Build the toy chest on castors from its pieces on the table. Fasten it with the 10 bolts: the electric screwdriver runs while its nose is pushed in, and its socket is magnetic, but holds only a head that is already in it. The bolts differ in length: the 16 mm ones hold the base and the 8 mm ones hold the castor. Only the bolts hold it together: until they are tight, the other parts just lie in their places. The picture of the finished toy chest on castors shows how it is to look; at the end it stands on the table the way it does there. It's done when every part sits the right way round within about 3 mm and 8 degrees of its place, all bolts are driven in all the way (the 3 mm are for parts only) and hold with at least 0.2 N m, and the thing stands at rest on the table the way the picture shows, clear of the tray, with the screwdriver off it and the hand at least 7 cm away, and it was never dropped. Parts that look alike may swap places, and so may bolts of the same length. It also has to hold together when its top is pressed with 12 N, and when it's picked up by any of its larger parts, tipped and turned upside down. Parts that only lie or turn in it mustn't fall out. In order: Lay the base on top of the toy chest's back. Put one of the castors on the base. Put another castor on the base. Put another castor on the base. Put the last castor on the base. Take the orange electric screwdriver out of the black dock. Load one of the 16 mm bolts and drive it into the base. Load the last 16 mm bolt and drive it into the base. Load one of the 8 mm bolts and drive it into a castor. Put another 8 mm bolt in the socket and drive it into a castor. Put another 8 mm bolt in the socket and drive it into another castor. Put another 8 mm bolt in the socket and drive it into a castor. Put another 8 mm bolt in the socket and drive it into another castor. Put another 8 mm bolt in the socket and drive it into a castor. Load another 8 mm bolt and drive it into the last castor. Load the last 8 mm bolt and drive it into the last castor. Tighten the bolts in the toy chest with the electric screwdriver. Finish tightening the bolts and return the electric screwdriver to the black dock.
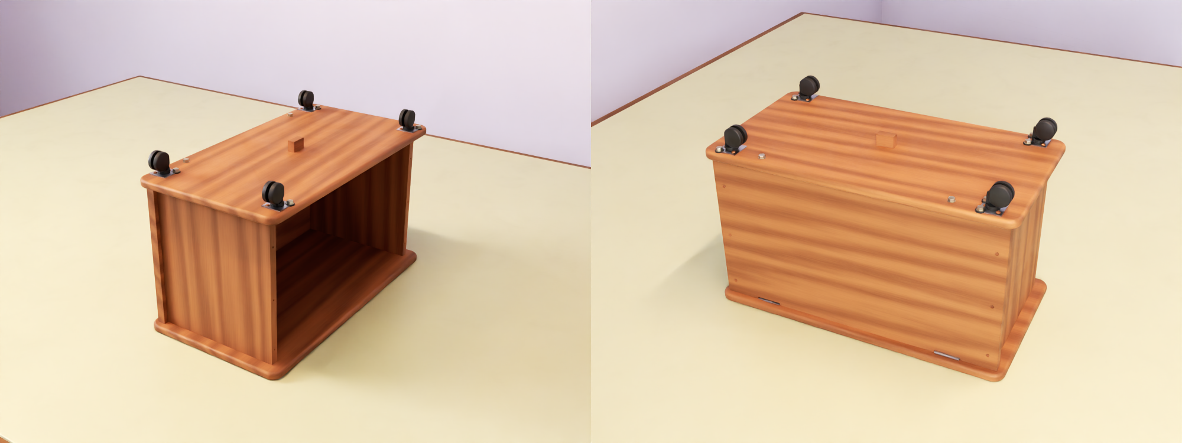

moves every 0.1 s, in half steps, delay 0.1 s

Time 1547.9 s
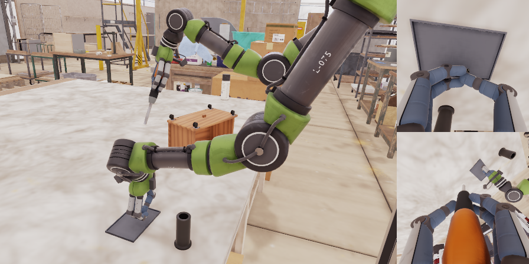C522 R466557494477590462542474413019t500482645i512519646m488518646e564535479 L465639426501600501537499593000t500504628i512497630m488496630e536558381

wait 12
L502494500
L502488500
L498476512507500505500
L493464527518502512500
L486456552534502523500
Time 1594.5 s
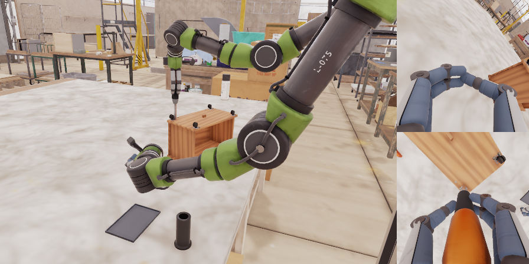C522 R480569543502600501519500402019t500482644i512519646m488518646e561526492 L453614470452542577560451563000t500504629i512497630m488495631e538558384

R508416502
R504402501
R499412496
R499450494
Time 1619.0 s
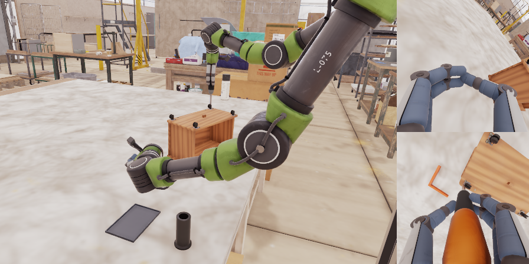C522 R520569594501600501484501401019t500482644i512519646m488518646e577527515 L453614470452542577560451563000t500504629i512497630m488495631e538558384

hold
R503498496
R507448497
R509414498
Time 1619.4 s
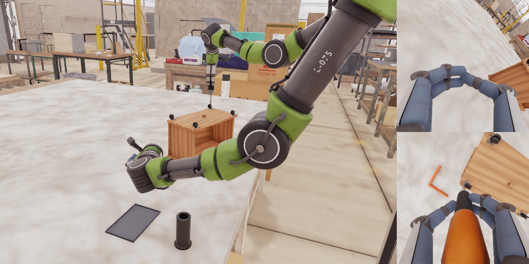C522 R520569594502600501485501401019t500482645i512519646m488518646e577527516 L453614470452542577560451563000t500504629i512497630m488495631e538558384

R511414498
R514444492
R523484486
R525512485
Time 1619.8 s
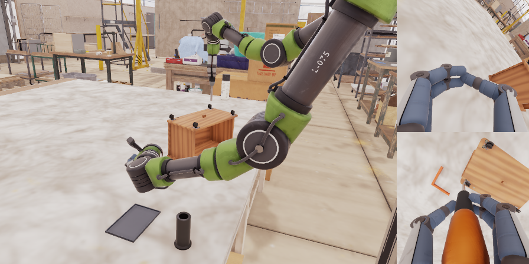C522 R521558594502600500484500401019t500482645i512519646m488518646e577526516 L453614470452542577560451564000t500504629i512497630m488495631e538558384

R521528486
R512532488
R506530491
R502524492
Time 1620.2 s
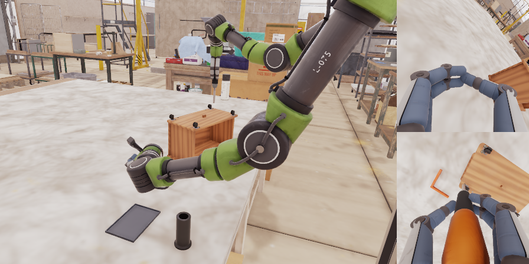C522 R525562592502600500484500401019t500482645i512519646m488518646e579530514 L453614470452542577560451564000t500504629i512497630m488495631e538558384

R499514494
R499506496
R501500496
hold
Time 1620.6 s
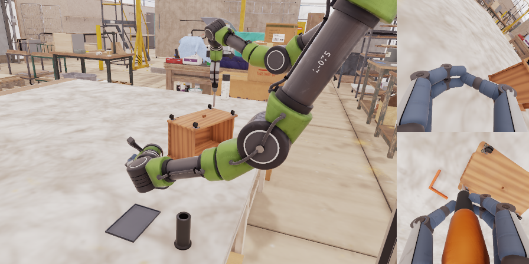C522 R524566591502600500484500401019t500482645i512519646m488518646e580531513 L453614470452542577560451564000t500504629i512497630m488495631e538558384

hold
hold
hold
hold
hold
hold
hold
hold
hold
hold
Ri500483494
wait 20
Rt500520491
hold
hold
hold
hold
hold
hold
hold
hold
hold
R500496498
R496498497
R492500498
R492504498
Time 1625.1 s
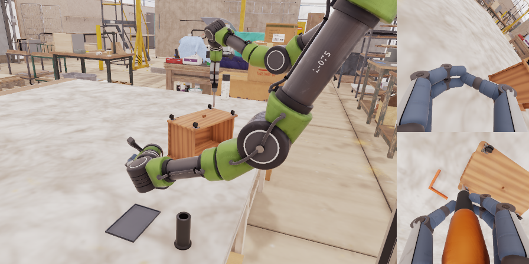C522 R524566591502600500484500401019t500482645i512519646m488518646e580531513 L453614470452542577560451564000t500504629i512497630m488495631e538558384

R496504497
R500504498
R502504498
R502510498
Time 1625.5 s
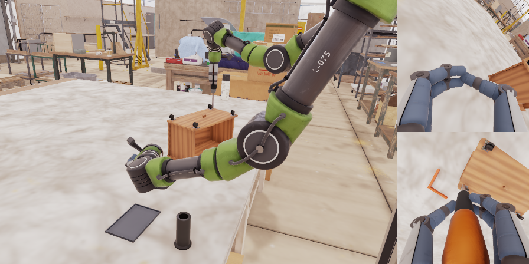C522 R523567591502600500484500401019t500482645i512519646m488518646e579531514 L453614470452542577560451564000t500504629i512497630m488495631e538558384

R502516500
R502522500
R502524500
R502522498
